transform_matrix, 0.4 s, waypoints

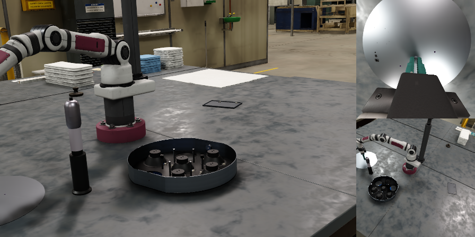R 182 -524 21, -5 -2 -100, 61 79 -4, 7. Camera 1169 -741 435, -73 63 -27, 66 75 -5
matrix: -0.794 0.606 -0.047 0.182 0.607 0.795 -0.016 -0.524 0.028 -0.042 -0.999 0.021; gripper: 0.007

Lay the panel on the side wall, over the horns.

matrix: -0.935 0.353 -0.037 0.190 0.354 0.935 -0.019 -0.506 0.028 -0.031 -0.999 0.163; gripper: 0.000
